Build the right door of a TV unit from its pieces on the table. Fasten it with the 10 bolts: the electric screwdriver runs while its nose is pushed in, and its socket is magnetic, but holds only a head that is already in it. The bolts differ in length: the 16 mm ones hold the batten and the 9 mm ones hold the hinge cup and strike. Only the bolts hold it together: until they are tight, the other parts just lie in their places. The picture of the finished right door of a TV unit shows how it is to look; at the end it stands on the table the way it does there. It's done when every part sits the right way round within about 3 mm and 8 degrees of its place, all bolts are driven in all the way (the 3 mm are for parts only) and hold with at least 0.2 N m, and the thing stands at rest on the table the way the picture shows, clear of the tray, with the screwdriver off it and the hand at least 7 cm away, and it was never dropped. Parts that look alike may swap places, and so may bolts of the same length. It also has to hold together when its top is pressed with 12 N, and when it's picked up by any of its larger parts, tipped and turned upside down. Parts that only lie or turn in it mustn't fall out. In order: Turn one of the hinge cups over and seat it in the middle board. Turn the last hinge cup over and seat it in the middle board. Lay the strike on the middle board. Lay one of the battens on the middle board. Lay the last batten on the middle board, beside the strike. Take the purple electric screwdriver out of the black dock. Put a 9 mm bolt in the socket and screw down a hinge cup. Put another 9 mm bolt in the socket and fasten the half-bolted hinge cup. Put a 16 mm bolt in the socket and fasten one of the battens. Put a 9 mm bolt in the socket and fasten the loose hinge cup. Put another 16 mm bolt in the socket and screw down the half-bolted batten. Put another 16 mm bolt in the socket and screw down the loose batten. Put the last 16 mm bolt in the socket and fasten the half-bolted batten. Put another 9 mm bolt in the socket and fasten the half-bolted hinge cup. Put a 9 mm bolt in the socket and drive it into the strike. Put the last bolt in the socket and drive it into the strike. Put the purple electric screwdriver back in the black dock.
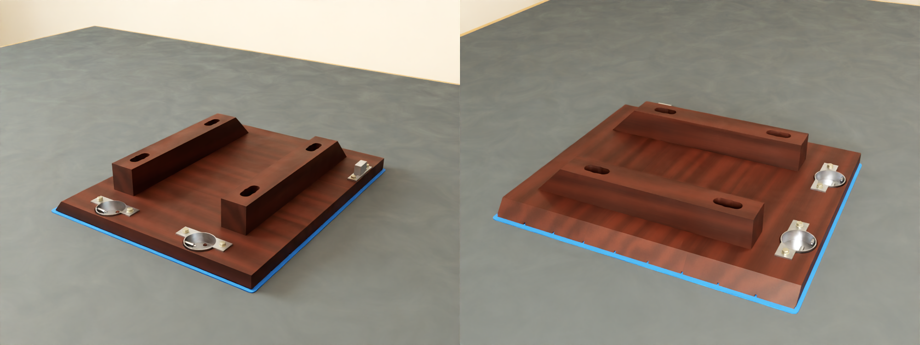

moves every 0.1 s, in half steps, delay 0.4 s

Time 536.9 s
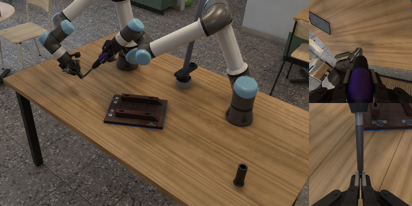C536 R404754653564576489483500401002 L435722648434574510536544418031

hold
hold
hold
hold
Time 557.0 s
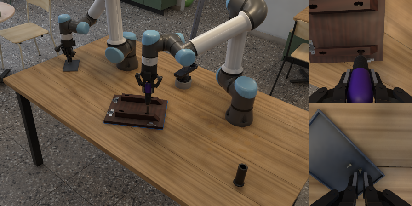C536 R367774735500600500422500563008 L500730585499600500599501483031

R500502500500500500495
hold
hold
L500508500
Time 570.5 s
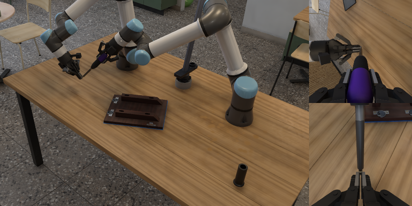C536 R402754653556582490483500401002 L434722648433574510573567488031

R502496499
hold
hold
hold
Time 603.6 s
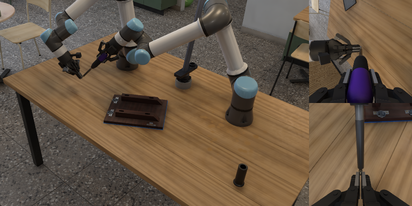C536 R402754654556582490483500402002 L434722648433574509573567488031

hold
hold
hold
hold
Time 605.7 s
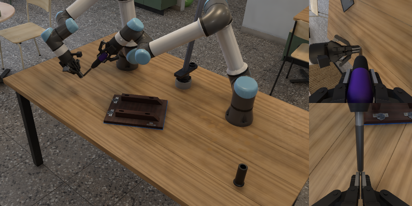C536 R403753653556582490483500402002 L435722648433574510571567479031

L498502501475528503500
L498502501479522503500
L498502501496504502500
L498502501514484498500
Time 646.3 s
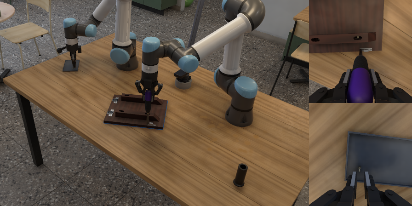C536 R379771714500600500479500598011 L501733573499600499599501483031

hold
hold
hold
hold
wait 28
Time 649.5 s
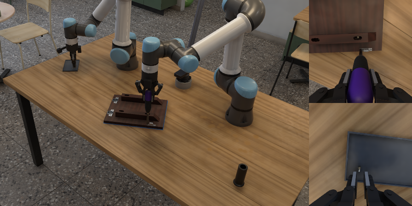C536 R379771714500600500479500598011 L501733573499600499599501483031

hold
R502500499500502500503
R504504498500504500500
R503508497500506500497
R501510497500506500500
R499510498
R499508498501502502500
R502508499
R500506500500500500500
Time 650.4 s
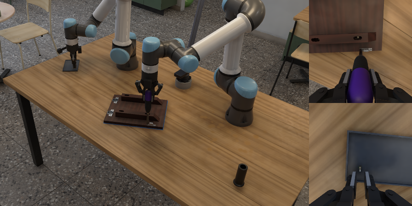C536 R380772714500600500482500598006 L501733573499600499599501483031

R500506500
R500504500
hold
R500502500
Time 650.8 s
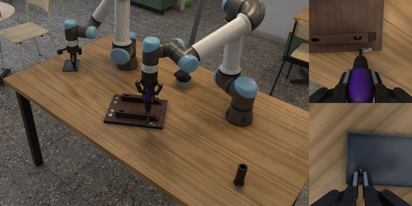C536 R380774714499600500484500599007 L501733573499600499599501483031

R500502500500500500495
hold
hold
hold
hold
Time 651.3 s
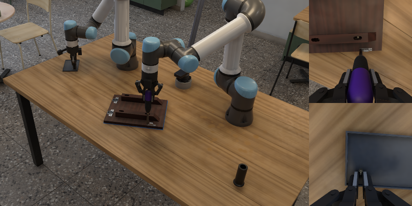C536 R380774714500600500483500599007 L501733573499600499599501483031

L501512502
hold
hold
hold
hold
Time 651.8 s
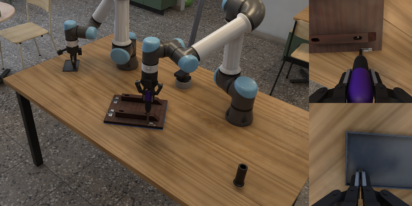C536 R380774714499600500483500599002 L501733573499600499599501483031

hold
hold
hold
hold
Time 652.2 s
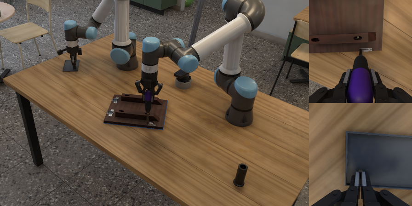C536 R380774714499600500483500599002 L501733573499600499599501483031

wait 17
R500500500 L503508501
R500494500 L503504501
R502488495500494500500 L503490503
R504482489496486500500 L504476505
R505482478491472500500 L501458506
R511486466487458500500 L494440505
R514488458482448499500 L483444515500500504500
R515490456479442498500 L470458531502500510500
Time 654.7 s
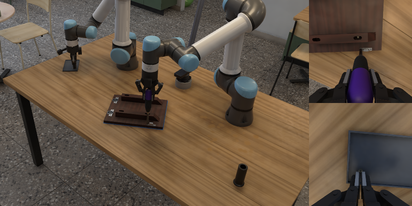C536 R380773713500600500480500598002 L501732573498600499599502483031

R513488452479440498500 L453476552503500516500
R512488450478438499500 L441492569502500519500
R515488451478438499500 L438500575503500521500
R515488451478438499500 L437500578504500522500
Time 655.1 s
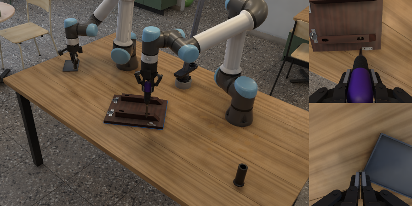C536 R383770705502599489449510586002 L499721576496600499599503483031

R515488451479438498500 L436502576505500524500
R516490453479440498500 L435506574505500524500
R516488453478438499500 L430508578505502524500
R516488453478438499500 L429508576504502522500
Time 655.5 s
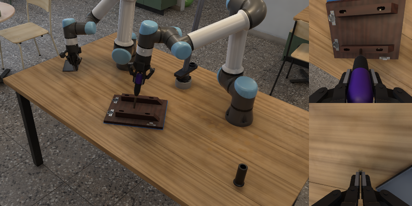C536 R386767695510597477416520551002 L486719591483599501597517484031

R515490451479436498500 L429506581505500524500
R513490452479438498500 L429502585505500524500
R514490454479440497500 L430500583505500524500
R517490455479438498500 L429502576505500524500
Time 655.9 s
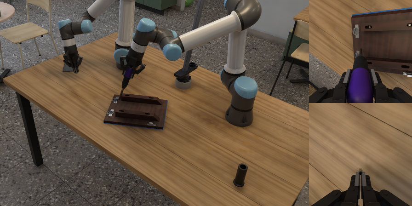C536 R389765684522593470403525505002 L472721608467594504593533484031

R515490456479438498500 L429504575505500524500
R512490455478438499500 L426504574505500524500
R512490455479438497500 L427502571504500522500
R515490456479438498500 L434498568504502522500
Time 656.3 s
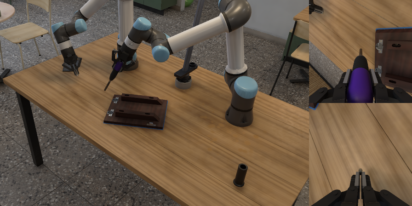C536 R392762674537588471412522458002 L457722625453588506587548485031

R516490458479442498500 L450496554504502518500
R517488459480444500500 L463498539502500514500
R517486466484452499500 L479498521
R517484475488466499500 L493498508
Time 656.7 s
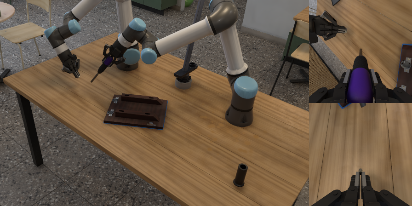C536 R395760664549584478442513420002 L441723641440580508578561487031

R515486484493482499500
R514486492497492499500 L499498498501500502500
R508490498
R503496501
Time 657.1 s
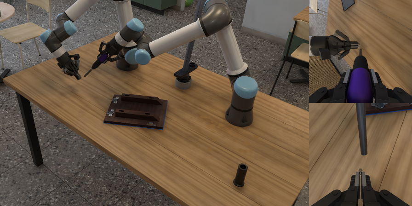C536 R399757656556582488477502403002 L435723649434574509573567487031

R500498500
R500500500
R500500500
hold
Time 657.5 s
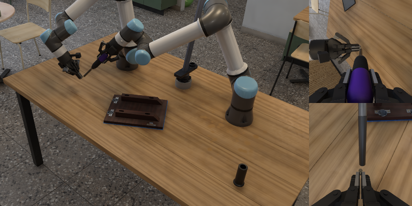C536 R401755655557582490483500401002 L435723649434574510573567488031

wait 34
R503498497
R506498495
R506498495
R505496497
R504496498
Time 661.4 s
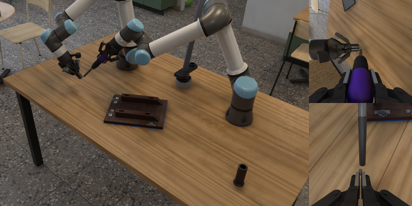C536 R401755655557582490483500401002 L435723649434574510573567488031

R504496498
hold
R502496499
R502496499
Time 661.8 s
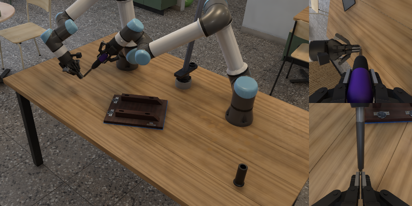C536 R402754654557582490483500401002 L435723649434574510573567488031

R502496499
hold
hold
hold
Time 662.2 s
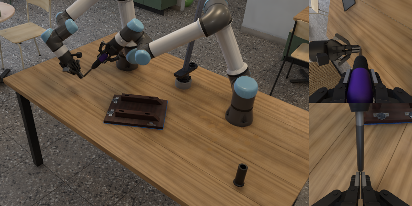C536 R403754654557582490483500401002 L435723649433574510573567488031

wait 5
R503498501
R503496501 L500500500498502501500
L500500500490510502500
L498502501482520504500
L498502501476526505500
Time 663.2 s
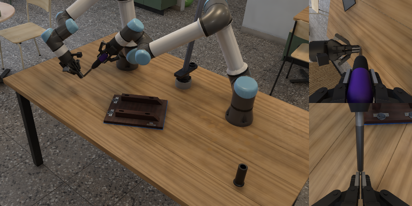C536 R403753654557582490483500401002 L435722648433574510573567488031

L498502501475528503500
L498500501475528503500
L497502499476526505500
L499502498476526505500
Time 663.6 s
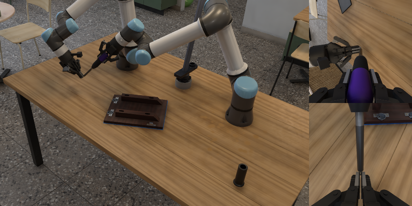C536 R403753654556582490483500401002 L435722649433574510570567474031

L499500498478524504500
L499500498492508502500
L500500500511486499500
L498500501517480499500
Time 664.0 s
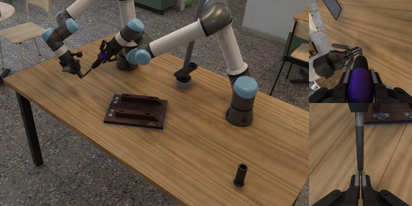C536 R403753654556582490483500401002 L435722649433574510560561449031

L497500499514482498500
L497502499508490498500
hold
hold
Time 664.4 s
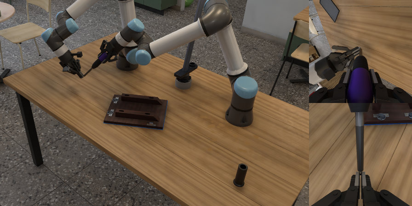C536 R403753654557582490483500401002 L435722649433574510559561448031

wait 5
L498500501490510502500
L498500501479522503500
L498502501476526505500
L498502501476526505500
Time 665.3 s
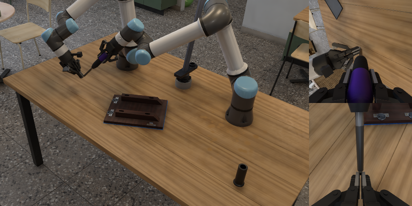C536 R403753654556582490483500401002 L435722649433574510563563454031

L500502500476526505500
L499500498475528503500
L499500498475528503500
L500500500478524504500
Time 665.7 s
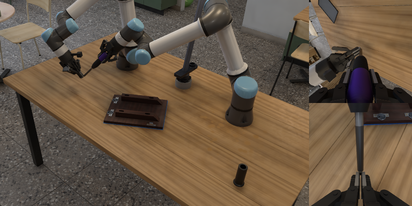C536 R403753654556582490483500401002 L435722649433574510555558440031

L500500500492506502500
L502500499510486498500
L501500497518480496500
L501500497514484498500
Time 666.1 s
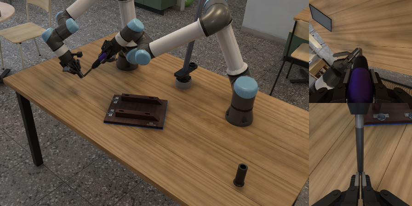C536 R403753654557582490483500401002 L435722649433574510539546420031

L500500500508490498500
hold
hold
hold
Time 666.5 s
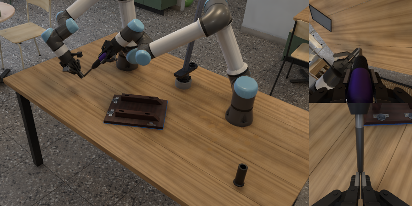C536 R403753654557582490483500401002 L435723649433573510542549423031

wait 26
R500500500500500500514
R500500500500500500507
hold
L500496500
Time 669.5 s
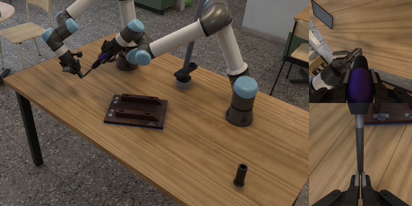C536 R403753654557582490483500401002 L435723649433573510545552427031

hold
hold
hold
R496504502
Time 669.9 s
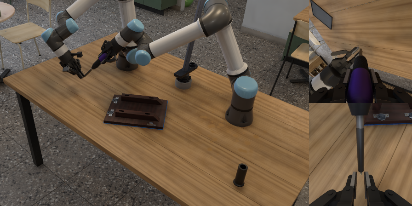C536 R403753654557582490483500401013 L435723649433574510546551427031

R492508502
R485502507499496503500 L502496499
R478492514499492507515 L504494498
R473476528496480515500 L513488494500498500500
R473466541493468523533 L525484487501496497500
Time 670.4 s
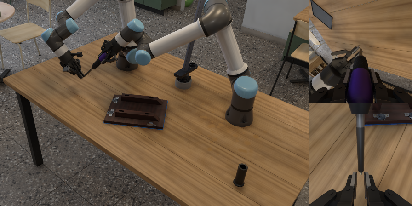C536 R403753654557582490483500401013 L435723649433574510546551427031

R477458550493458532500 L540480468501494493500
R481456559491448537515 L553482452503490488500
R483456563490444540500 L563488440503486483500
R482460566491444542516 L568494432504482480500
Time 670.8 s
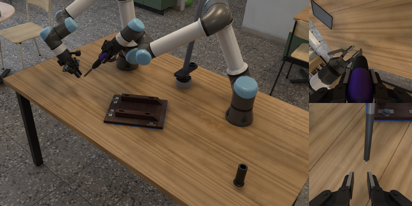C536 R399752657553585493491497400029 L436722648433574510546551427031

R483460563492448539500 L570494428504480480500
R485462558492452535503 L573496425503480479500
R488470545494462529500 L575494424503482477500
R491482528497476521500 L574492426503482479500
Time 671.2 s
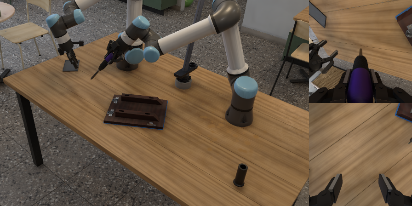C536 R394743669530595501527492404063 L447719638439579506555548432031

R494490516501486511500 L571492425503480479500
L568494423505480478500
L569494420504480476500
L572492421503480479500
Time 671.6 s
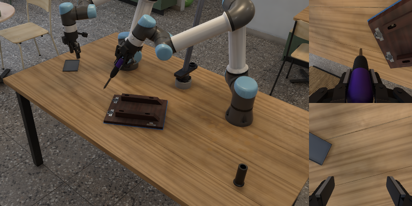C536 R391735682505600500560497420085 L462718622451587501571541442031

L569494424503482479500
R500500500 L569494424503480479500
L571498425503480477500
L576500426503480477500
